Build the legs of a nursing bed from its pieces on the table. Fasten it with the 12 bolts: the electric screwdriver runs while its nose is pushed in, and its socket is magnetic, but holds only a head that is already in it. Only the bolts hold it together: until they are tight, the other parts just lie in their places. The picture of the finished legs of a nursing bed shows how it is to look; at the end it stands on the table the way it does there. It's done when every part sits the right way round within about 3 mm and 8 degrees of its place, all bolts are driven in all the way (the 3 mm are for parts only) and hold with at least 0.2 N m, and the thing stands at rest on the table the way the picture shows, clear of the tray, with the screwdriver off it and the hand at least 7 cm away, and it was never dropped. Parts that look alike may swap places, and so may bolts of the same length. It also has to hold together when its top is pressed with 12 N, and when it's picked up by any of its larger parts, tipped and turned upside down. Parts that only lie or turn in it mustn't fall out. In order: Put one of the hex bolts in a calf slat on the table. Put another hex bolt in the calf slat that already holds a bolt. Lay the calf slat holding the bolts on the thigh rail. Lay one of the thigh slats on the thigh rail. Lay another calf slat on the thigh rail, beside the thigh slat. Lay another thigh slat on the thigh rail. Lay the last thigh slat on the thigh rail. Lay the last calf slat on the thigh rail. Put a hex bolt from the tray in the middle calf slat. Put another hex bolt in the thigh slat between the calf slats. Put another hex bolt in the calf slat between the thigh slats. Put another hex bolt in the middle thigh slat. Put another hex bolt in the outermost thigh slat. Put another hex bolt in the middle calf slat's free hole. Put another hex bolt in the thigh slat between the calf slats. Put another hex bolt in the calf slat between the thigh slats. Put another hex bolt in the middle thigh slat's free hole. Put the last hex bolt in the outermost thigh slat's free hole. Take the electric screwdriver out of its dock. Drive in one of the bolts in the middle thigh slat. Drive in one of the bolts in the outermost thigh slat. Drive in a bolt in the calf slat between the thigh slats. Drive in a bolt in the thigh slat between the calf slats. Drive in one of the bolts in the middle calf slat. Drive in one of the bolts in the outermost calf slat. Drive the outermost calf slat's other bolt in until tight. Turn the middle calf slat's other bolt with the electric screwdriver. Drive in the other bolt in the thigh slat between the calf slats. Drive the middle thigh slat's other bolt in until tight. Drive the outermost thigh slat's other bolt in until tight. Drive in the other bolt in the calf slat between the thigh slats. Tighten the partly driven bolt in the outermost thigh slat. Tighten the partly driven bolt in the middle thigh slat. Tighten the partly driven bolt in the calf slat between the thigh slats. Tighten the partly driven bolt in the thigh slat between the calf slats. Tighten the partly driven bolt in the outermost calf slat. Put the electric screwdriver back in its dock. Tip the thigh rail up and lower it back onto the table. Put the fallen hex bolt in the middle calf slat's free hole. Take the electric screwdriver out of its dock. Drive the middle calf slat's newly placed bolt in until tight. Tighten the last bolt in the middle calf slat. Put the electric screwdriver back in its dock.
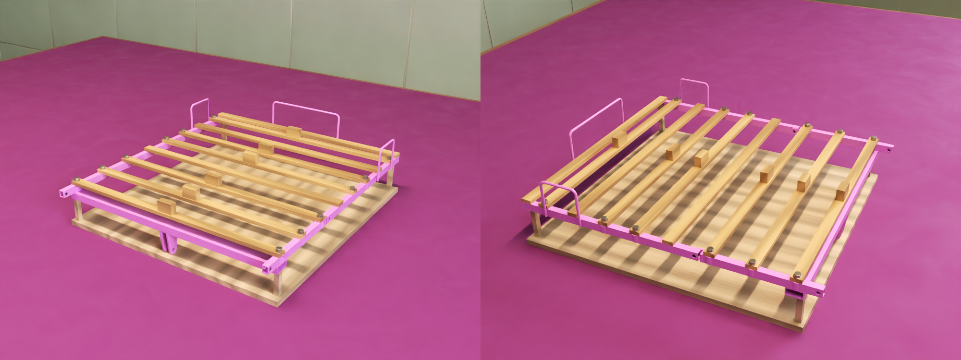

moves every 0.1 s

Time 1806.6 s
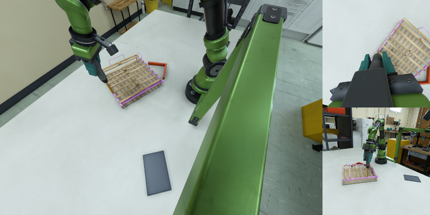C561 R431581339470595502509501600034e524507347

hold
hold
R500504500
R500501500500497501500
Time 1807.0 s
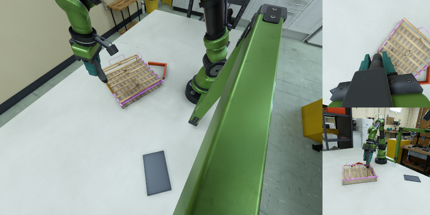C561 R431581339470595502509501600034e524507347

R501499499500495501500
R501498499
R500497499
R500495500500499500500
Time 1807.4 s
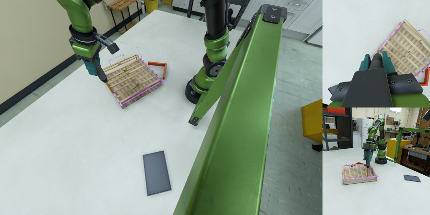C561 R432580339469595501505500600034e524507347

R501493501
R504492505
R506494508
R505497506
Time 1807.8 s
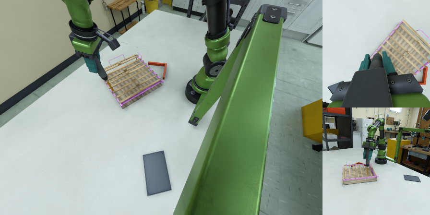C561 R433578340469595501504500600034e526506348

hold
R500499500
hold
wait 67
R502498501
